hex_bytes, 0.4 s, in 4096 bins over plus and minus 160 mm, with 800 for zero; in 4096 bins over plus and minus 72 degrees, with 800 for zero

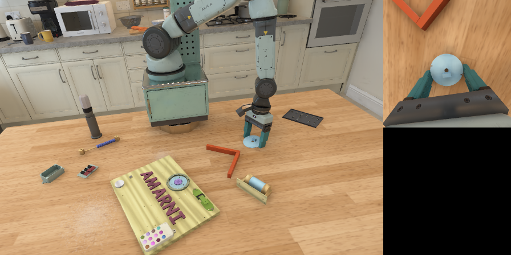R 214 561 761, -11 99 -7, -52 0 85, 74. Camera 575, -4 54 84, 100 7 0

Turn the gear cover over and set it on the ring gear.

80F7F880680D75D7FF3BE
